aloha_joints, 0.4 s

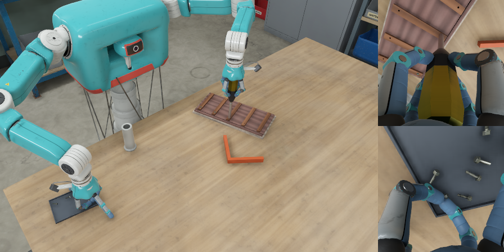R joints 60 71 -69 85 -93 74 102, 491 -432 1, 0 0 -100, -26 97 0, 0, tips 0 -5 110, 93 0 111, 0 7 110, -91 0 113. L joints 91 53 -78 93 -83 86 62, 506 200 153, 2 0 -100, 100 8 2, 26, tips 0 21 120, 21 0 121, 0 -19 120, -19 0 120. Torso joints 364. Base. Camera 1157 -585 903, -55 48 -68, 66 75 0
[1.587, 0.931, -1.365, 1.615, -1.442, 1.500, 1.089, 0.21, 0.000, 0.021, 0.120, 0.021, 0.000, 0.121, 0.000, -0.019, 0.120, -0.019, 0.000, 0.120, 1.039, 1.234, -1.196, 1.490, -1.628, 1.290, 1.783, 0.00, 0.000, -0.005, 0.110, 0.093, 0.000, 0.111, 0.000, 0.007, 0.110, -0.091, 0.000, 0.113, 0.364, 0.000, 0.000, 0.000]

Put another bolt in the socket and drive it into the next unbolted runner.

[1.577, 0.929, -1.371, 1.613, -1.445, 1.492, 1.087, 0.09, 0.001, -0.004, 0.104, -0.018, 0.005, 0.091, 0.005, 0.013, 0.096, 0.014, 0.006, 0.096, 1.044, 1.236, -1.195, 1.490, -1.625, 1.297, 1.784, 0.00, 0.000, -0.002, 0.108, 0.088, 0.000, 0.115, 0.000, 0.002, 0.107, -0.086, 0.000, 0.117, 0.364, 0.000, 0.000, 0.000]
